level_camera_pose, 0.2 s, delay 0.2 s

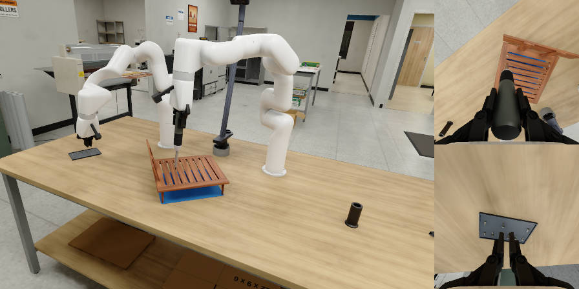R -644 554 1281, -17 97 15, -61 1 -79, 8. L -122 300 936, -8 100 -3, -53 -2 85, 32. Camera 646, 2 38 92, 100 -5 0
R339639570483597515439501421008 L469575484492600497447498585032

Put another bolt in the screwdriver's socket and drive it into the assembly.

R328645584475594524430500429009 L468586483499600500442500582000
